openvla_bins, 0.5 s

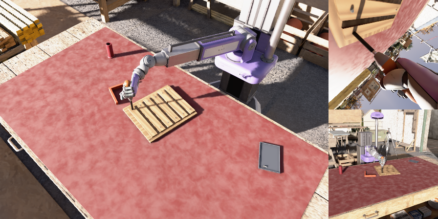R -232 -74 1268, -93 34 -11, 36 85 -39, 0, tips 36 65 102, 19 31 73, 5 29 74, -9 26 68, -20 27 67. Base. Camera 1092, 0 -63 -77

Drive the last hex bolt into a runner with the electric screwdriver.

120 136 126 143 144 115 0 128 128 128 128 128 128 128 128 128 128 127 127 128 128 128 128 128 128
